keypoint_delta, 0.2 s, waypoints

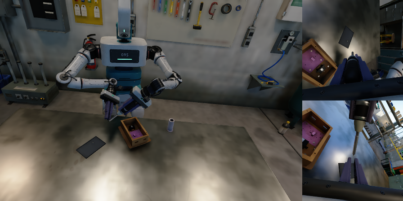R -208 700 815, 5 45 -89, -66 -66 -36, 10. L -108 613 786, -70 72 1, -72 -70 -3, 34. Base. Camera 855, 5 56 83, 100 -9 0

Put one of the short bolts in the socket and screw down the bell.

R499500499500502501500503501 L500499501508508500494494500 B500500500
